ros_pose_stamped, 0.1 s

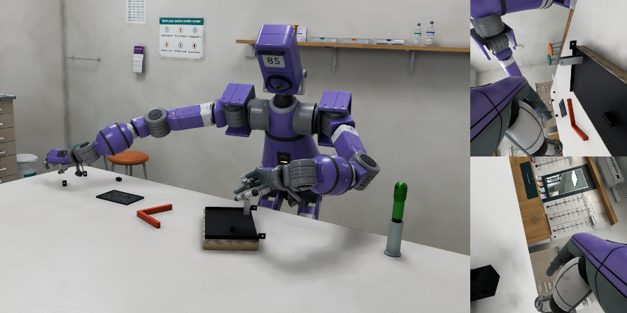R 310 -893 803, -46 -59 -67, 46 -80 39, 21, tips 15 22 124, 15 72 126, 6 44 74, -10 40 66. L 566 -5 904, 28 -82 -49, 93 37 -8, 21, tips 15 -21 125, 16 -72 126, 6 -43 74, -10 -40 66. Base. Camera 1805 409 1324, -92 -32 -23, -34 94 4
right_pose: {position: {x: 0.3102, y: -0.8926, z: 0.8028}, orientation: {x: 0.898, y: 0.164, z: -0.304, w: 0.272}}
right_gripper: {position: 0.0214}
right_thumb: {thumb_x: 0.0151, thumb_y: 0.0215, thumb_z: 0.1241}
right_index: {index_x: 0.0150, index_y: 0.0723, index_z: 0.1255}
right_middle: {middle_x: 0.0063, middle_y: 0.0436, middle_z: 0.0740}
right_ring: {ring_x: -0.0098, ring_y: 0.0400, ring_z: 0.0664}
left_pose: {position: {x: 0.5663, y: -0.0046, z: 0.9037}, orientation: {x: 0.468, y: 0.725, z: -0.312, w: 0.397}}
left_gripper: {position: 0.0213}
left_thumb: {thumb_x: 0.0149, thumb_y: -0.0212, thumb_z: 0.1246}
left_index: {index_x: 0.0156, index_y: -0.0717, index_z: 0.1258}
left_middle: {middle_x: 0.0062, middle_y: -0.0433, middle_z: 0.0739}
left_ring: {ring_x: -0.0100, ring_y: -0.0400, ring_z: 0.0659}
base: {forward: 0.0000, left: 0.0000, turn_left: 0.000}

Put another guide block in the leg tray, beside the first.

right_pose: {position: {x: 0.3119, y: -0.8897, z: 0.8152}, orientation: {x: 0.912, y: 0.142, z: -0.286, w: 0.257}}
right_gripper: {position: 0.0104}
right_thumb: {thumb_x: 0.0152, thumb_y: 0.0305, thumb_z: 0.1231}
right_index: {index_x: 0.0160, index_y: 0.0633, index_z: 0.1235}
right_middle: {middle_x: 0.0063, middle_y: 0.0436, middle_z: 0.0710}
right_ring: {ring_x: -0.0098, ring_y: 0.0400, ring_z: 0.0635}
left_pose: {position: {x: 0.5665, y: -0.0045, z: 0.9037}, orientation: {x: 0.468, y: 0.725, z: -0.312, w: 0.397}}
left_gripper: {position: 0.0217}
left_thumb: {thumb_x: 0.0148, thumb_y: -0.0213, thumb_z: 0.1246}
left_index: {index_x: 0.0155, index_y: -0.0715, index_z: 0.1258}
left_middle: {middle_x: 0.0062, middle_y: -0.0432, middle_z: 0.0739}
left_ring: {ring_x: -0.0100, ring_y: -0.0405, ring_z: 0.0654}
base: {forward: -0.0002, left: 0.0002, turn_left: 0.000}
